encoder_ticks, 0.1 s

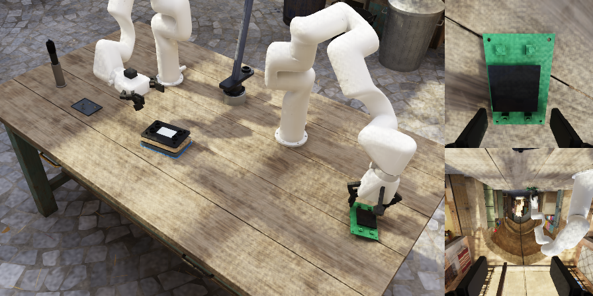R joints 12 7 -5 143 96 87 -150, 418 -44 989, -1 100 0, -100 -1 -1, 87. L joints -32 20 -37 128 28 46 -60, 246 727 804, 8 -16 -98, 47 -86 18, 87. Camera 1283 988 1878, -59 -48 -65, -63 77 0
2185,2123,1989,3679,3140,3039,339,87,1688,2279,1631,3505,2369,2569,1361,87

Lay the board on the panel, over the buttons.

2185,2123,1989,3679,3140,3039,339,87,1683,2292,1642,3511,2386,2552,1350,87
